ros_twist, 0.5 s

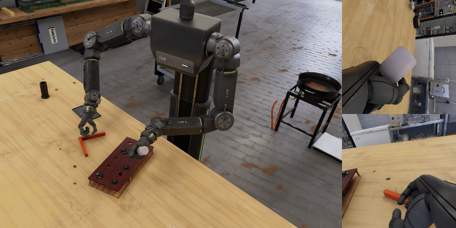R 415 -261 812, 21 72 -66, 93 -35 -8, 2, tips 14 29 90, 15 51 92, 5 36 62, -9 34 55, -18 33 50. L 536 37 951, 85 -44 27, -50 -57 65, 0, tips 30 -53 87, 17 -30 59, 5 -29 59, -8 -25 56, -18 -24 54. Base. Camera 1280 594 1787, -73 -37 -57, -50 86 8

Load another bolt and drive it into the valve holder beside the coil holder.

right_twist: {linear: {x: -0.104, y: -0.123, z: -0.026}, angular: {x: -0.10, y: 0.14, z: -0.49}}
right_gripper: {position: 0.002}
right_thumb: {thumb_x: 0.000, thumb_y: 0.000, thumb_z: 0.000}
right_index: {index_x: 0.000, index_y: 0.000, index_z: 0.000}
right_middle: {middle_x: 0.000, middle_y: 0.000, middle_z: 0.000}
right_ring: {ring_x: 0.000, ring_y: 0.000, ring_z: 0.000}
right_little: {little_x: 0.000, little_y: 0.000, little_z: 0.000}
left_twist: {linear: {x: -0.110, y: 0.192, z: -0.056}, angular: {x: -0.41, y: 0.22, z: 0.43}}
left_gripper: {position: 0.000}
left_thumb: {thumb_x: 0.000, thumb_y: 0.000, thumb_z: 0.000}
left_index: {index_x: 0.000, index_y: 0.000, index_z: 0.000}
left_middle: {middle_x: 0.000, middle_y: 0.000, middle_z: 0.000}
left_ring: {ring_x: 0.000, ring_y: 0.000, ring_z: 0.000}
left_little: {little_x: 0.000, little_y: 0.000, little_z: 0.000}
cmd_vel: {linear: {x: 0.000, y: 0.000}, angular: {z: 0.000}}
